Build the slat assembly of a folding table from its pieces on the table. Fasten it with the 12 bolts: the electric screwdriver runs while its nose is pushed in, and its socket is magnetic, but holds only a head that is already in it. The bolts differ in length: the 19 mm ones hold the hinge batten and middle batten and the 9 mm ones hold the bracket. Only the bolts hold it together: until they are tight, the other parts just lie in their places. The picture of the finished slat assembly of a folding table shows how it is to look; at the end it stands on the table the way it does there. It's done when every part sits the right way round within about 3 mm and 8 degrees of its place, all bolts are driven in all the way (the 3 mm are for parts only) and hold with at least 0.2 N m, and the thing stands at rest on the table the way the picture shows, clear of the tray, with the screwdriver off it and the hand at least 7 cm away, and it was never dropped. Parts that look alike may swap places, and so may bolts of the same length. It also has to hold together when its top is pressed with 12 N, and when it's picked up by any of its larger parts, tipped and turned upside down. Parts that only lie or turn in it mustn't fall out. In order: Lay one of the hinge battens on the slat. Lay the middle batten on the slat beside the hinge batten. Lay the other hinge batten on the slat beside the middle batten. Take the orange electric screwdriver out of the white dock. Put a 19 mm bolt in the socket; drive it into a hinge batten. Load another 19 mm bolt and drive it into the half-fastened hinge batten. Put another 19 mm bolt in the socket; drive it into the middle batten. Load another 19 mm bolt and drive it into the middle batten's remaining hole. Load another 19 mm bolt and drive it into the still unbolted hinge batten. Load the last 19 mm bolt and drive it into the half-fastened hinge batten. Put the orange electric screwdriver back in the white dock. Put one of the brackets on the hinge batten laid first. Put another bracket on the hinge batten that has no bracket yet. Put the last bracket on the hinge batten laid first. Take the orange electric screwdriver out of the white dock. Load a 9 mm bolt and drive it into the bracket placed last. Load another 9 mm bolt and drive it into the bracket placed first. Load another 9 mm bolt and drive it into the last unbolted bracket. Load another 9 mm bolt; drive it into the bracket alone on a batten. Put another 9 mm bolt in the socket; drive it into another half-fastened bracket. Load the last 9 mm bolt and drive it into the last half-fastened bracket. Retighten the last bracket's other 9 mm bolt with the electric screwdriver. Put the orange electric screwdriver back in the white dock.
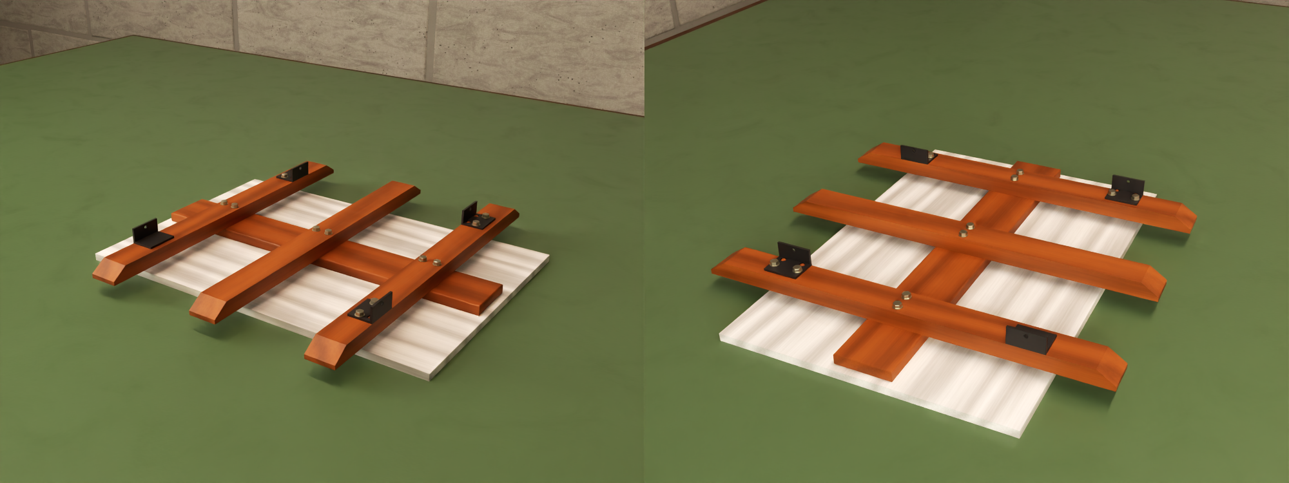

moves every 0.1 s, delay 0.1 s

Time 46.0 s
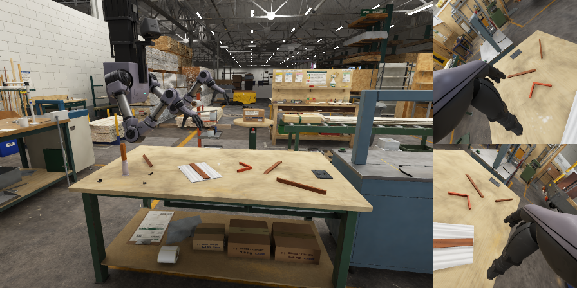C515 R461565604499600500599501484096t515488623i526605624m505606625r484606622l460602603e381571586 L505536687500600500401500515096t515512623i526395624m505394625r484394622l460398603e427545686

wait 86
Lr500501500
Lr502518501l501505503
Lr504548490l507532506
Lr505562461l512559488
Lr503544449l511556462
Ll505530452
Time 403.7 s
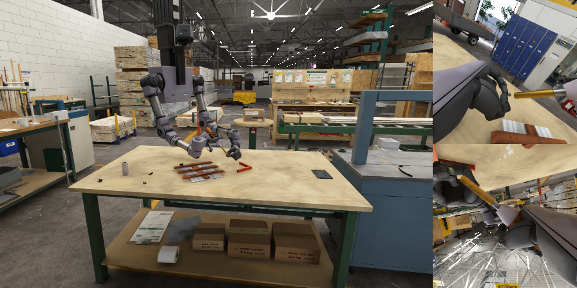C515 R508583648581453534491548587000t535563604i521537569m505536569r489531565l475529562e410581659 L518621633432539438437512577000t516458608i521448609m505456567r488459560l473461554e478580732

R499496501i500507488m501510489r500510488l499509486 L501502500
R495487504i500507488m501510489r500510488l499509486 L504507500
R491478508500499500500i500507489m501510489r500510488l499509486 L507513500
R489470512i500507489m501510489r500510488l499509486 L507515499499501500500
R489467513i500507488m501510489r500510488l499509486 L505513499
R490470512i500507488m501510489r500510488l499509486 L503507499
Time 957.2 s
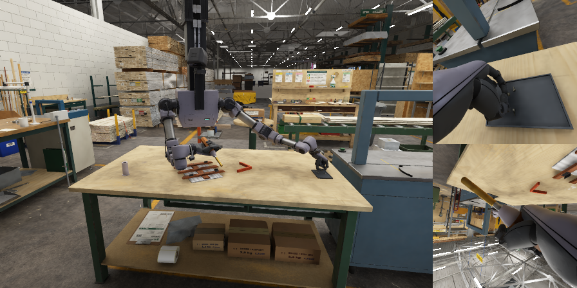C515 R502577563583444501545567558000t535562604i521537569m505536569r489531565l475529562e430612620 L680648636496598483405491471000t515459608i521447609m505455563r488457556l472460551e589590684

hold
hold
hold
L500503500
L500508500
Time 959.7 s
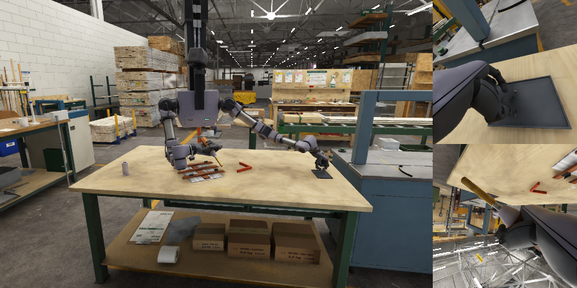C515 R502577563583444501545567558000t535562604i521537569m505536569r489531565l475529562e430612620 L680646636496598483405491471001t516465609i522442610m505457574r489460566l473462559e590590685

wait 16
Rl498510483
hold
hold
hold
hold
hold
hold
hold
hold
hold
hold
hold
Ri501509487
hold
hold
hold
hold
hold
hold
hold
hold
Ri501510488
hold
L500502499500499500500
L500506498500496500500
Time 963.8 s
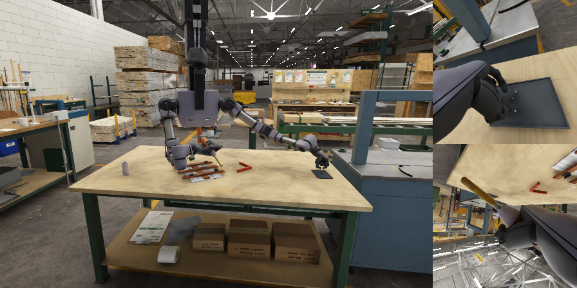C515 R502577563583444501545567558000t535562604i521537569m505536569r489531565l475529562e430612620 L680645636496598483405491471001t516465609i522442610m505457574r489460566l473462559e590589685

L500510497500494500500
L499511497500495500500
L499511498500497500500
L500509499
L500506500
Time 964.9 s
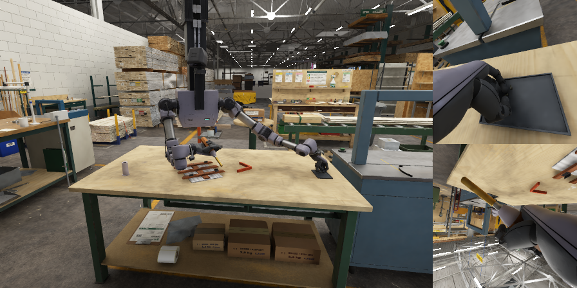C515 R502577563583444501545567558000t535562604i521537569m505536569r489531565l475529562e430612620 L680651635497598482407491464001t516465609i522442610m505457574r489460566l473462559e588591678

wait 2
L500501500
L500502500
hold
L500502499
hold
L499502499i500499501
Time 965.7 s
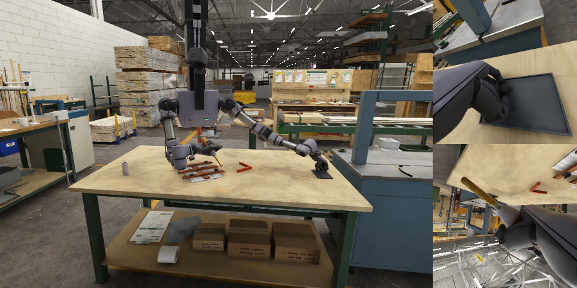C515 R502577563583444501545567558000t535562604i521537569m505536569r489531565l475529562e430612620 L680652635497598482407491464000t516465609i522443609m505457574r489460566l473462559e588591678

Li500498501
L499502500
hold
hold
hold
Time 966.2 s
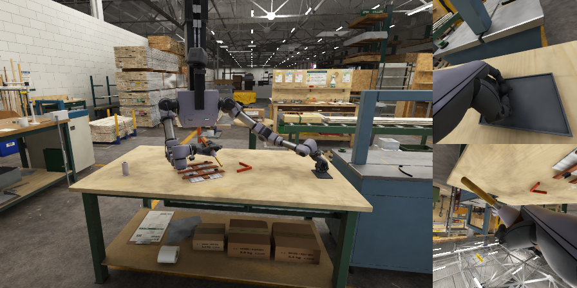C515 R502577563582444501545567558000t535562604i521537569m505536569r489531565l475529562e430612620 L680652635497598482407491464000t516465608i522443609m505457574r489460566l473462559e588591678

Lt500499499i500500501
Lt500496498i500502499m500500498r500500498l500500498
Rl498510482 Lm500500497r500500497
Lm500500497r500500497l500500497
Lt500499500i500501500m500500497r500500497
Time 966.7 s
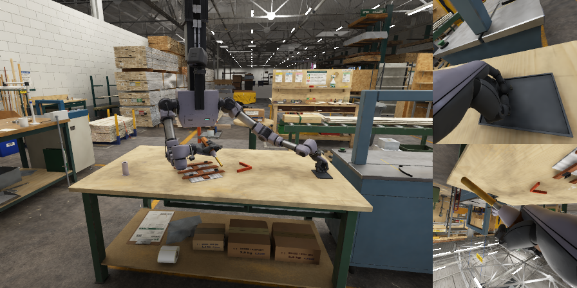C515 R502577563582444501545567558000t535562604i521537569m505536569r489531565l475529562e430612620 L680652635497598482407491464000t516462607i522445608m505457572r489460563l473462558e588591678

L500500500m500500497r500500497l500500498
Lm500500497l500500498
Lt500499500i500501501m500500497r500499498l500499498
Ll500499498
Lm500499498r500499499
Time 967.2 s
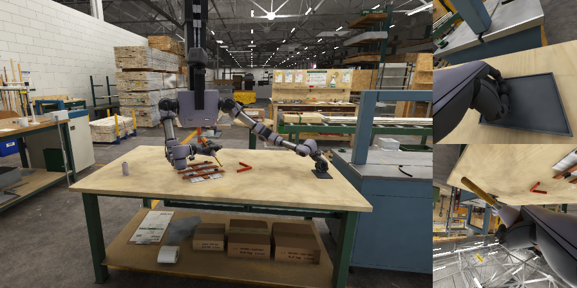C515 R502577563583444501545567558000t535562604i521537569m505536569r489531565l475529562e430612620 L680652635497598482407491464000t516461607i522446608m505457568r489459560l473462555e588591678

Lt500498500i500501500
hold
Li500501500
hold
hold
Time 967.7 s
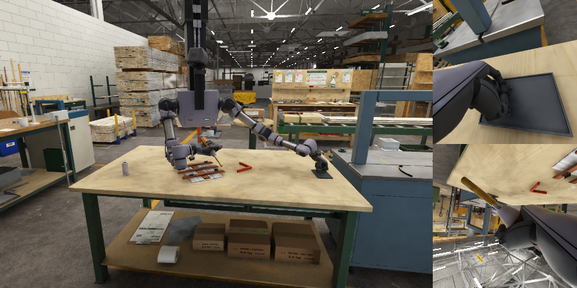C515 R502577563583444501545567558000t535562604i521537569m505536569r489531565l475529562e430612620 L680652635497598482407491464000t516460607i521447608m505456566r488458559l473461553e588591678

Li500502500
hold
Ri501510489 Lt501498500
hold
hold
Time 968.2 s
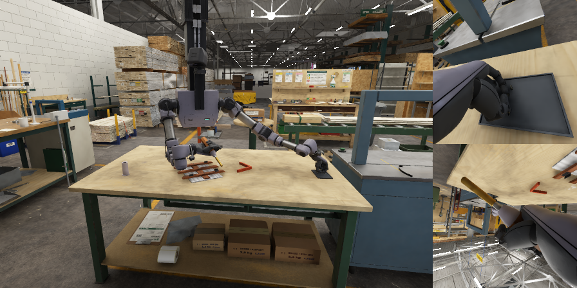C515 R502577563582443501545567558000t535562604i521537569m505536569r489531565l475529562e430612620 L680652635497598482407491464000t515460608i521447609m505456566r488458559l473461553e588591678

Lt501496498i500503498
Lt501493496i500506496r500500499
Lt501491495i499508495m500500498r500499498l500499499
Ll500499498
Lt502495498i500505497
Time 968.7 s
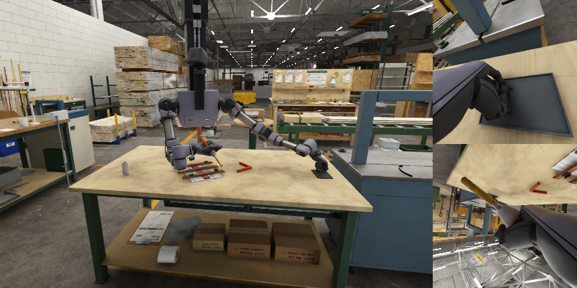C515 R502577563583444501545567558000t535562604i521537569m505536569r489531565l475529562e430612620 L680652635497598482407491464000t515458607i521447608m505456566r488458558l472461553e588591678

Lt502499500i500502499l500501500
Ri501510488 Lm500500502r500501502l500501502
Lm500501503r500501503
Lm500501503l500500502
Rl498510483 L500498500m500500502
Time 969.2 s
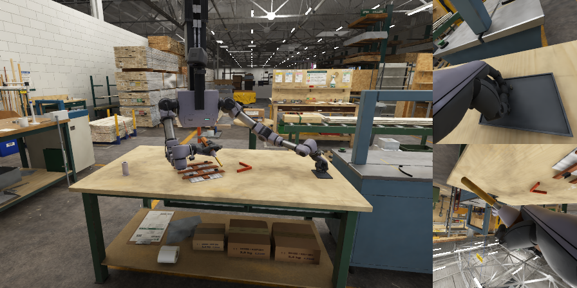C515 R502577563583444501545567558000t535562604i521537569m505536569r489531565l475529562e430612620 L680652635497598482407491464000t515459607i521447609m505456566r488458559l473461553e588591678

L500494500
L500490500t501498499i500503498m500500501r500501501
L500490500l500501501
L500493499
hold
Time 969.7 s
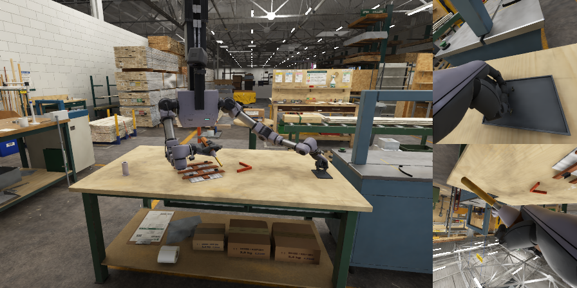C515 R502577563583444501545567558000t535562604i521537569m505536569r489531565l475529562e430612620 L680649635497598482407491464000t515459607i521447609m505456568r489459561l473462555e589591680

hold
hold
hold
hold
hold
L500500500
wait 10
Lt501498500
hold
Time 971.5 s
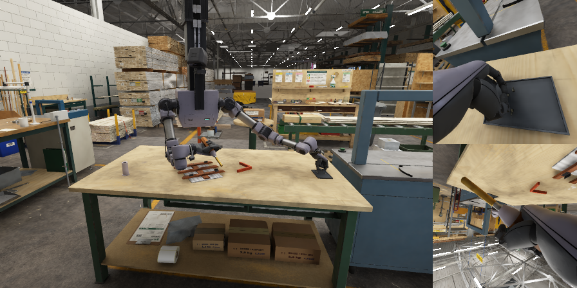C515 R502577563583444501545567558000t535562604i521537569m505536569r489531565l475529562e430612620 L680648635497598482407491464000t515459607i521447609m505456568r489459561l473462555e589591680

hold
hold
hold
hold
hold
hold
hold
hold
hold
hold
Li500504497
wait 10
Rl498510482 L500495499
L500482498
L495474493500504499500
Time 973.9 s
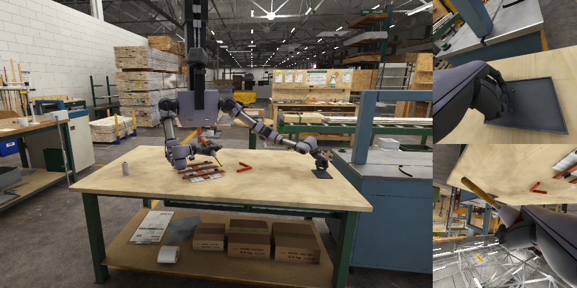C515 R502577563583444501545567558000t535562604i521537569m505536569r489531565l475529562e430612620 L680647635497598482407491464000t515458608i521447609m505456568r489459561l473462555e589591681

L483478481501513499500
L469487470502520498500
L460492463502524498500
L458494462502525498500
L461494463502525499500
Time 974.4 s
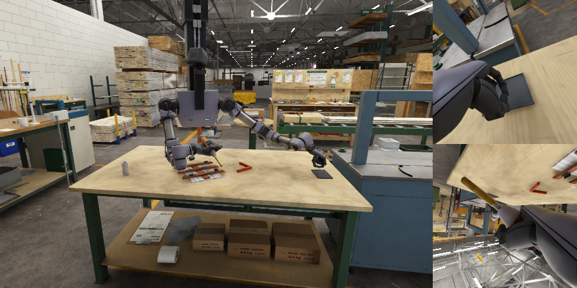C515 R502577563583444501545567558000t535562604i521537569m505536569r489531565l475529562e430612620 L667638623497599486400495491000t515458608i521447609m505456568r489459561l473462555e589591689

L463494463501525498500
L462494461501525498500
L459495461502525498500
L457496460502525498500
L457496462501525498500
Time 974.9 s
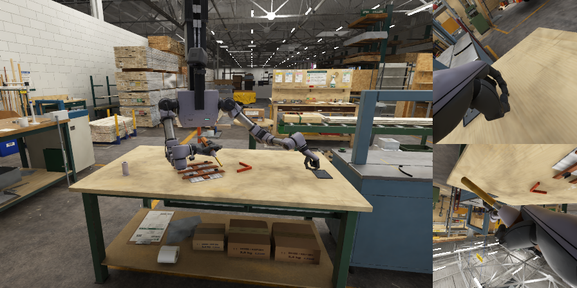C515 R502577563582443501545567558000t535562604i521537569m505536569r489531565l475529562e430612620 L647635604496600492406499534000t515458608i521447609m505456568r489459561l473462555e584598687

L458493463501525498500
L459491464502525498500
L460490463502525498500
L461492463502524498500
L461493464502524498500
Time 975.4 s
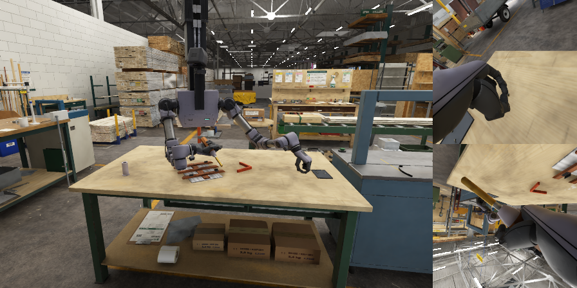C515 R502577563582443501545567558000t535562604i521537569m505536569r489531565l475529562e430612620 L626632585497600497430500571000t515458608i521447609m505456568r489459561l473462555e575604675

L463494467501523498500
L468494471501520499500
L477496479501515499500
L488498489501508500500
L497500497500503500500
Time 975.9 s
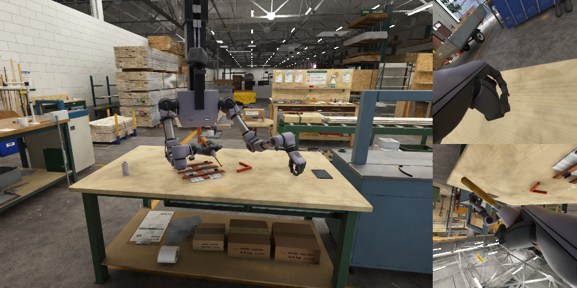C515 R502577562582443501545567558000t535562604i521537569m505536569r489531565l475529562e430612620 L610629570500600500458500591000t515458608i521447609m505456568r489459561l473462555e565606661

hold
hold
hold
Ri501509487 L500499500
R500496500l498510483 L500496500
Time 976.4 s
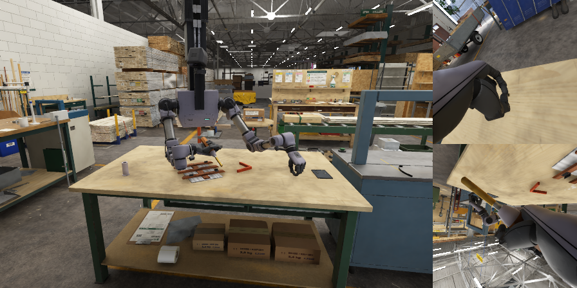C515 R502577563583444501545567558000t535562604i521537569m505536569r489531565l475529562e430612620 L610629570500600500459500591000t515458608i521447609m505456568r489459561l473462555e565606661

R500490500e500490500 L500490500e500491500
R500482500e500482500 L500483500e499482500
R501477499e500475501 L500477499e499475500
R501474499e500473500 L500475500e499473500
R500468500e500468500 L500470500e500468500
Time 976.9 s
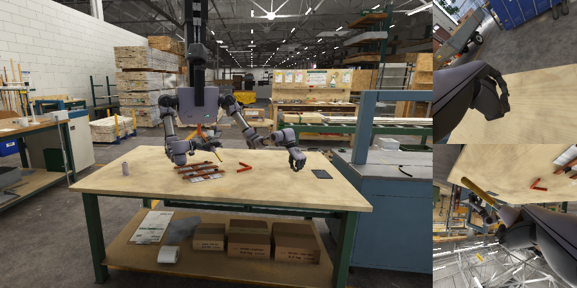C515 R502570563583444501545567558000t535562604i521537568m505536569r489531565l475529562e430606620 L610621570500600500459500591000t515458608i521447609m505456568r489459561l473462555e566600661

R500465500e500464501 L501466500e499464500
R500463500i501510488e499459502 L500463499e499459500
R501463499e499455503 L500463499e497456501
R500462500e498451504 L500463500e496452502
R500464500e498449507 L500465500e495450504
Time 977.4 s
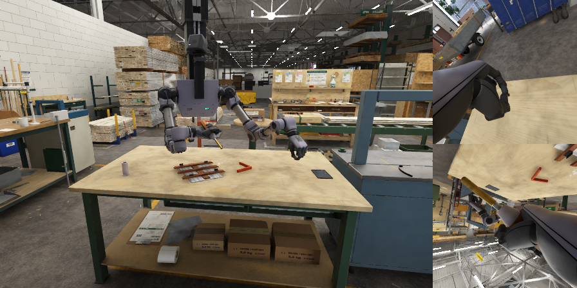C515 R502552562583444502545568558000t535562604i521537568m505536569r489531565l475529562e430592618 L611603570500600500459500591000t515458608i521447609m505456568r489459561l473462555e567587660

R500468500e497449509 L500469500e493450505
R500472500e497450510 L500473500e492451506
R500477500e496453511 L500478500e491454507
R500484500e496459511 L499484500e491460507
R500490500e496466511 L499491500e491468507
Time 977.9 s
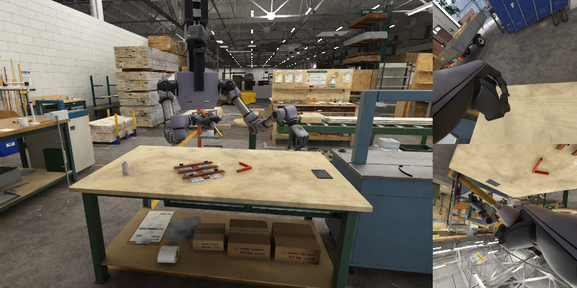C515 R502537562583444502545568558000t535562604i521537568m505536569r489531565l475529562e431579617 L611589570500600500459500591000t515458608i521447609m505456568r489459561l473462555e568573659

Re497475509 Le492477506
Re498484507 Le494485504
hold
L500500500
hold
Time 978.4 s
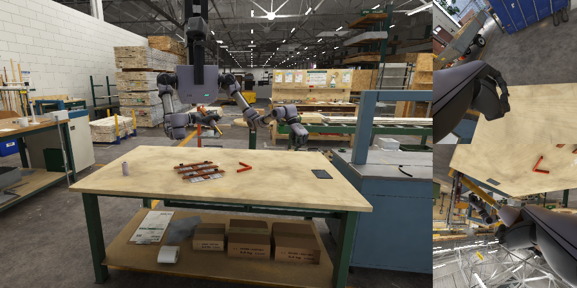C515 R502536562582443501545567558000t535562604i521537568m505536569r489531565l475529562e430571620 L610588570500600500459500591000t515458608i521447609m505456568r489459561l473462555e565565661

hold
B499501503
B496502513
Rm500510490 B490505529
B484507545
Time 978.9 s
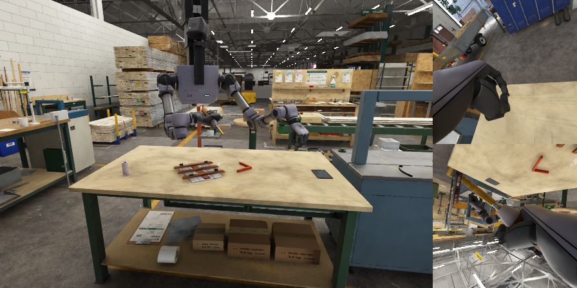C515 R505536564583444503544568559000t535562604i521537568m505536569r489531565l475529562e431571620 L613587574500600500457500590000t515458608i521447609m505456568r489459561l473462555e566565663

B479510559
B475512569
Rm500510489 B474513572
B475512573
B478511565
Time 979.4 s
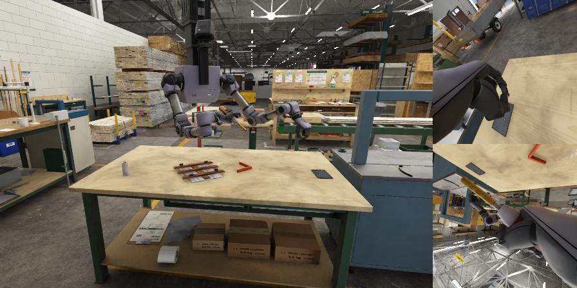C515 R533536590580443522530567568000t535562604i521537569m505536569r489531565l475529562e447571626 L637587624500600500438500578000t515458608i521447609m505456568r489459561l473462555e571565696

B481509556
B486507541
B492504524
hold
hold
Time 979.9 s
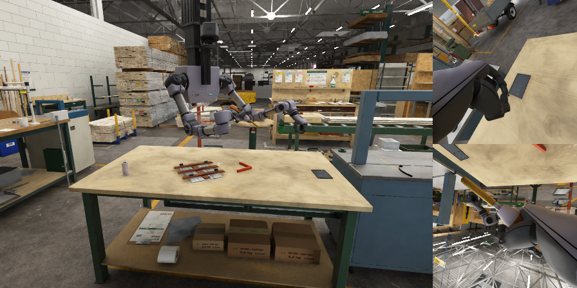C515 R549536610575443533519567572000t535562604i521537569m505536569r489531565l475529562e460571634 L646588659500600500427500568000t515459608i521447609m505456568r489459561l473462555e569565725

R500499499
hold
hold
hold
hold
hold
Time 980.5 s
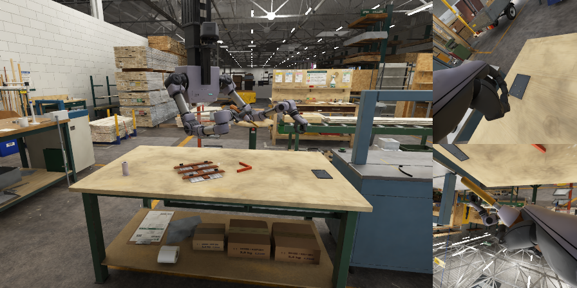C515 R548536609576444533519567571000t535562604i521537569m505536569r489531565l475529562e460571634 L645587658500600500427500568000t515458608i521447609m505456568r489459561l473462555e569565724

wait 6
R500502501500500501500 L497501498499500501500
R497509506502500503500m500510488 L487504493497502503500
R494518513505500504500i501510489 L476509487494503506500
R489528520507500506500 L466515482491504509500
R487534524509500507500 L460518478490505511500
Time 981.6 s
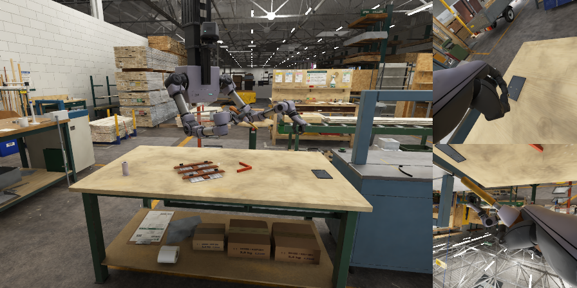C515 R547540611577445531517566574000t535562604i521537569m505536569r489531565l475529562e458573637 L640589655496600496428500570000t515458608i521447609m505456568r489459561l473462555e567567725

R486538527510500507500 L456518475489506512500
R487538527509500507500 L456518475488506512500
R487538526509499507500 L458519477488506512500
R488536524509499507500 L459521478488506512500
R490528521507500506500 L457521477489506512500
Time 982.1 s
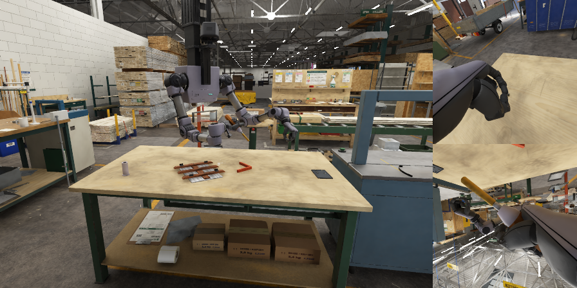C515 R540559624583449522511554583000t535562604i521537569m505536569r489531565l475529562e449581653 L618598642476595478435501576000t515459608i521447609m505456568r489459561l473462555e557573726

R493519516505500505500 L456521476489506512500
R497510508i501510488 L455520475489506512500
R499503502 L458519476489505512500i500504497
L460519476488505512500
L461520477488505512500
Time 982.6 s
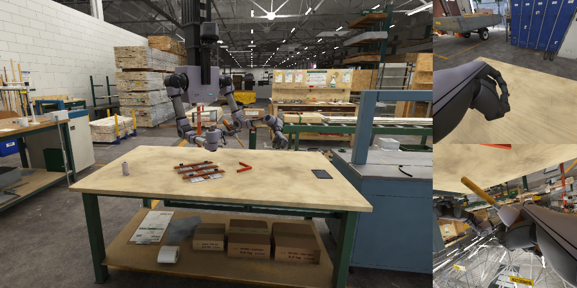C515 R537568631586453519507548588000t535562604i521537569m505536569r489531565l475529562e444583661 L593609628452580463444504583000t515458608i521448609m505456568r489459561l473462555e544579723

L459522477489506512500
L457522475489506512500
L457522474489506512500
L458521475489505512500
L459520474489505512500
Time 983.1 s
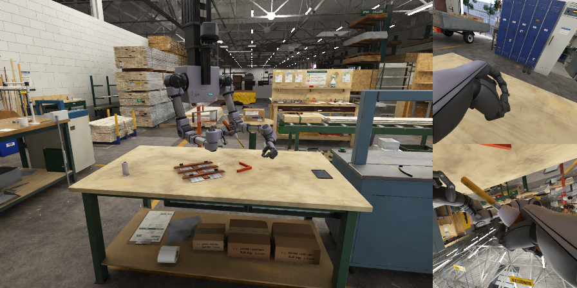C515 R537568631586453519507548587000t535562604i521537569m505536569r489531565l475529562e444583661 L573619617435562456450509586000t515458608i521448609m505456568r489459561l473462555e538580718

L460517475489505511500
Rm500510489 L465514478490505509500
L473511484493504507500
L486506491
L496502497499500501500
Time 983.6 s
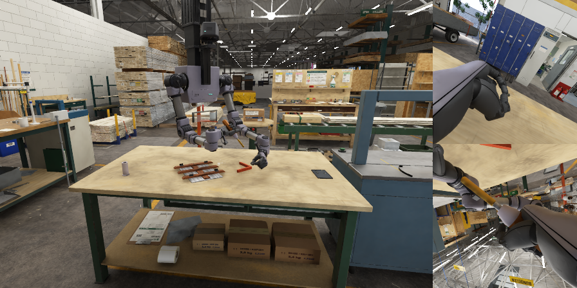C515 R537568631586453519507548587000t535562604i521537569m505536569r489531565l475529562e444583661 L554626605422541453456516588000t515458608i521448609m505456568r489459561l473462555e537577707

L500500500
hold
hold
R501499500500500501500
hold
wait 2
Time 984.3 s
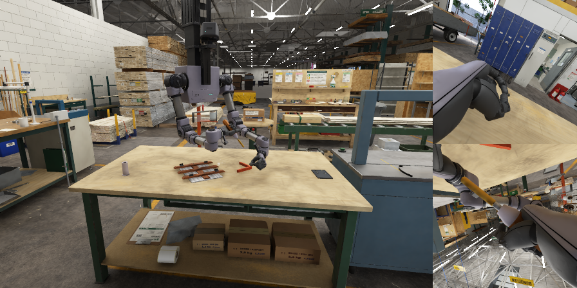C515 R537568631586453519507548588000t535562604i521537569m505536569r489531565l475529562e444583661 L553627604421540453455517588000t515458608i521448609m505456568r489459561l473462555e536577706

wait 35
R501503498 L500497501
R503510493 L497491505
R505519488 L495486510
R508527484 L493485512500501501500
R511530483 L494487510
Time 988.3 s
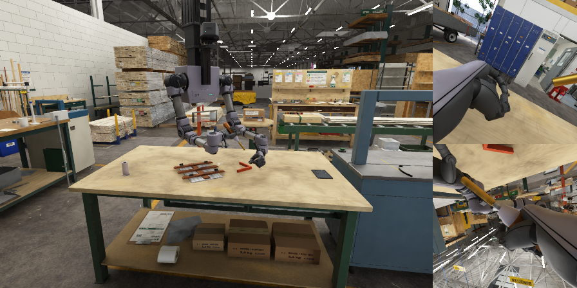C515 R539574627586453519507548588000t535562604i521537569m505536569r489531565l475529562e445582659 L551623607421540453455517588000t515458608i521448609m505456568r489459561l473462555e533579709

R513525486500500502500 L497493505
R511516491500500502500
R506507496 L500500500
R502502499
hold
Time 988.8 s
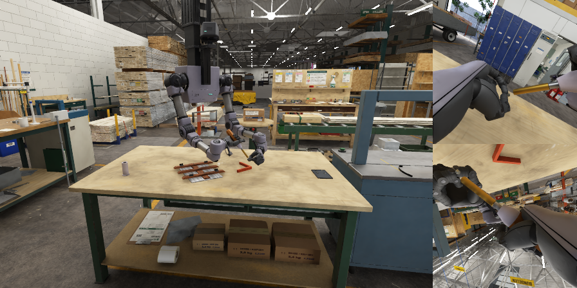C515 R543583622586453519507548588000t535562604i521537569m505536569r489531565l475529562e449580651 L550620609421539453456516588000t515458608i521448609m505456568r489459561l473462555e530581713

hold
hold
hold
Ri501509487
hold
hold
hold
hold
hold
hold
hold
Ri501510488
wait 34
Ri501510489
hold
hold
hold
hold
hold
hold
hold
hold
Ri501510488
hold
hold
hold
hold
hold
hold
hold
hold
hold
hold
hold
hold
hold
hold
hold
hold
hold
hold
hold
hold
hold
hold
hold
hold
Rr499511487
hold
hold
hold
Rr499511487
Rr499511487
Rr499511487
Rr499511487
Rr499511487
Rr499511487
Rr499511487
Rr499511487
Rr499511487
Rr499511487
Rr499511487
Rr499511487
Rr499511487
Rr499511487
Rr499511487
Rr499511487
Rr499511487
Rr499511487
Rr499511487
Rr499511487
Rr499511487
Rr499511487
Rr499511487
Rr499511487
Rr499511487
Rr499511487
Rr499511487
Rr499511487
Rr499511487
Rr499511487
Rr499511487
R501499498502502500500r499511487 L500500500498500501500
R501498495506508497500r499511487 L499498500494499504500
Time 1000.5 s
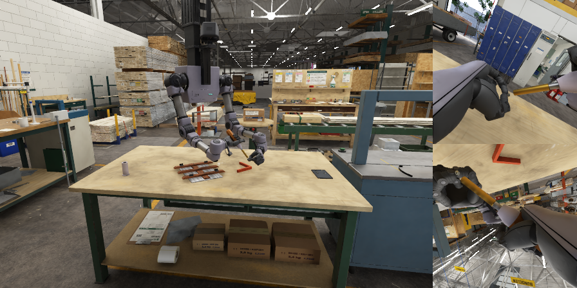C515 R543583622586453519507548588000t535562604i521537569m505536569r489531565l475529562e449580651 L550620609421539453456517588000t515458608i521448609m505456568r489459561l473462555e531580713

R500498494509511496500r499511487 L498497501490499506500
R500498496506508497500r499511487 L497497502488499507500
R500499498r499511487 L498498501490499506500
Rr499511487 L500498499
Rr499511487 L501498499498500501500
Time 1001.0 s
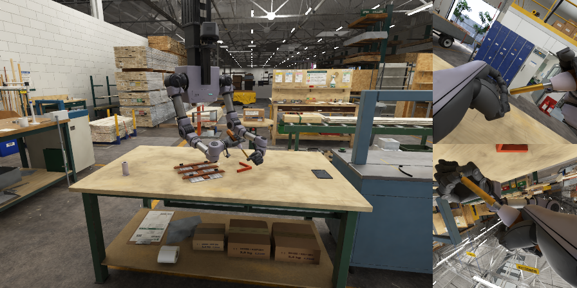C515 R543582620585448505519539590000t535562604i521537569m505536569r489531565l475529562e447581655 L549618609419524447453526584000t515458608i521448609m505456568r489459561l473462555e534580713

Rr499511487
Rr499511487 L500500500
Rr499511487
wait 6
L500499499
L501498498
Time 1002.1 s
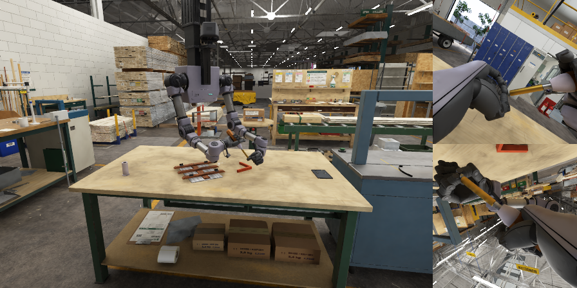C515 R543582620585448505519539590000t535562604i521537569m505536569r489531565l475529562e447581655 L549618609418523447453527584000t515458608i521448609m505456568r489459561l473462555e534580713

L500497499
L499497500
hold
L500499500499500500500
L500498498
